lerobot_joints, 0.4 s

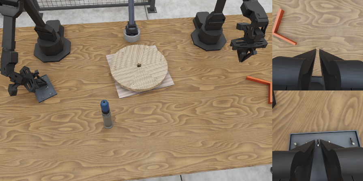R joints -21 13 124 23 70 29, 318 -488 777, -25 48 -84, 89 46 0, 10. L joints 0 -7 103 0 78 0, 400 469 956, 10 0 -100, -1 -100 -1, 6. Camera 1031 -111 1744, -54 8 -84, 11 99 2
{"right_j1.pos": -20.6, "right_j2.pos": 12.8, "right_j3.pos": 124.2, "right_j4.pos": 22.8, "right_j5.pos": 70.1, "right_j6.pos": 29.2, "right_grip.pos": 15, "left_j1.pos": 0.4, "left_j2.pos": -6.9, "left_j3.pos": 103.4, "left_j4.pos": -0.3, "left_j5.pos": 78.1, "left_j6.pos": -0.1, "left_grip.pos": 9}

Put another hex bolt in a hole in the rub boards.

{"right_j1.pos": -20.7, "right_j2.pos": 12.7, "right_j3.pos": 124.2, "right_j4.pos": 22.9, "right_j5.pos": 70.2, "right_j6.pos": 29.3, "right_grip.pos": 0, "left_j1.pos": 0.4, "left_j2.pos": -7.0, "left_j3.pos": 103.4, "left_j4.pos": -0.3, "left_j5.pos": 78.1, "left_j6.pos": -0.1, "left_grip.pos": 10}
